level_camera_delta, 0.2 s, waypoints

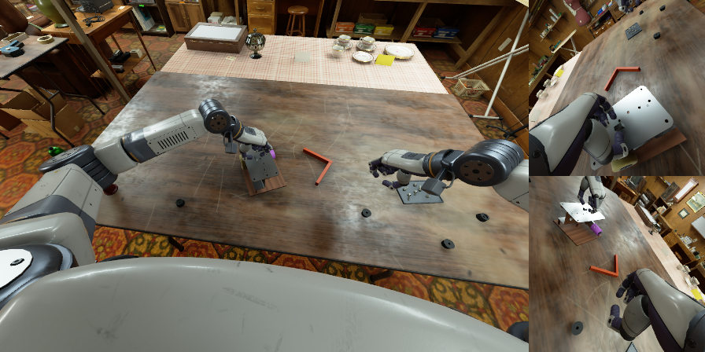R 343 466 287, 0 100 0, -53 0 85, 6, tips 18 32 106, 18 62 108, 6 43 74, -10 40 66, -21 39 59. L -29 517 415, 0 100 0, -95 0 -31, 14, tips 17 -26 106, 18 -67 108, 6 -43 74, -10 -40 66, -22 -39 60. Base. Head 8 57. Camera 620, 0 84 54, 100 0 0

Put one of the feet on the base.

R500500500500500500501t500500500m500500500r500500500l500500500 L501482500500500500501t500500500i500500500m500500500r500500500l500500500 B500500500
